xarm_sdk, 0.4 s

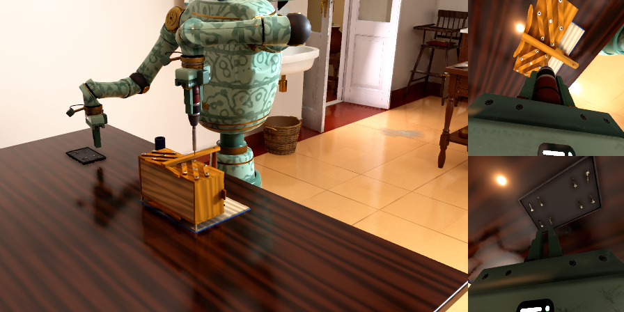R 448 -282 57, -1 4 -100, -29 -96 -4, 11. L 463 317 329, 0 0 -100, -97 -26 0, 35. Base. Camera 1432 1478 757, -65 -67 -36, -72 70 1
right.set_servo_cartesian([448.4, -281.7, 57.1, -177.9, 1.3, -16.8])
right.set_gripper_position(84)
left.set_servo_cartesian([463.2, 316.7, 329.1, 180.0, 0.3, -75.1])
left.set_gripper_position(273)
base.move(0.0, 0.0, 0.0)

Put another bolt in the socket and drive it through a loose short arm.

right.set_servo_cartesian([448.0, -293.2, 43.0, -180.0, -0.2, -8.8])
left.set_servo_cartesian([462.9, 316.8, 330.1, 180.1, 0.3, -75.1])
left.set_gripper_position(197)
